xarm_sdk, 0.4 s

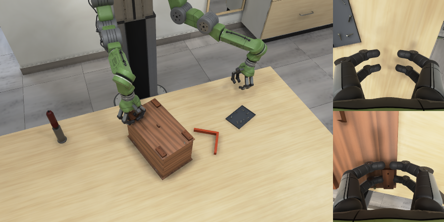R 665 -220 940, 10 4 -99, 29 -96 -1, 7, tips 18 -13 128, 18 10 127, -18 16 130, -18 -18 130. L 535 442 828, 5 -25 -97, -99 -17 0, 34, tips 18 25 131, 18 -25 131, -18 -24 130, -18 24 130. Base. Camera 1500 -364 1988, -61 23 -76, 34 94 0
right.set_servo_cartesian([664.5, -219.8, 940.1, -179.1, -6.1, 16.6])
right.set_gripper_position(50)
right.move_thumb(18.4, -13.5, 128.3)
right.move_index(18.4, 10.0, 127.0)
right.move_middle(-18.4, 16.3, 129.7)
right.move_ring(-18.4, -17.8, 130.0)
left.set_servo_cartesian([535.3, 441.6, 828.3, -179.8, -15.0, -80.2])
left.set_gripper_position(228)
left.move_thumb(18.4, 24.8, 131.1)
left.move_index(18.4, -25.0, 131.0)
left.move_middle(-18.4, -24.4, 130.5)
left.move_ring(-18.4, 24.2, 130.5)
base.move(0.0, 0.0, 0.0)

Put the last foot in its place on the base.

right.set_servo_cartesian([664.6, -219.7, 939.4, -179.1, -6.1, 16.6])
right.set_gripper_position(224)
right.move_thumb(18.4, -25.0, 130.6)
right.move_index(18.4, 24.4, 130.6)
right.move_middle(-18.4, 26.0, 130.3)
right.move_ring(-18.4, -25.8, 130.6)
left.set_servo_cartesian([535.3, 441.6, 828.4, -179.8, -15.0, -80.2])
left.set_gripper_position(227)
left.move_index(18.4, -25.6, 131.2)
left.move_middle(-18.4, -24.0, 130.5)
left.move_ring(-18.4, 24.4, 130.6)
base.move(-0.1, 0.0, 0.0)
